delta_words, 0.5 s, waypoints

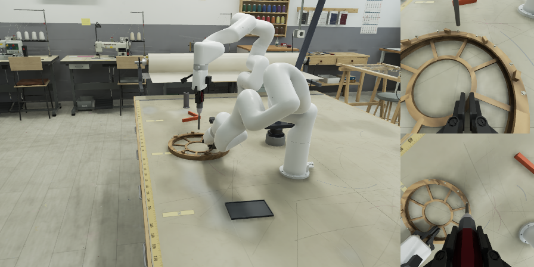R 5 427 1650, -2 100 1, 38 0 93, 32. L 68 611 1463, -15 70 70, 98 1 21, 7. Camera 645, 1 35 93, 100 -2 0

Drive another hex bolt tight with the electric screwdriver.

R left 2 down 8 tipaway 0 close 32 L right 1 down 4 near 1 tipaway 0 open 2
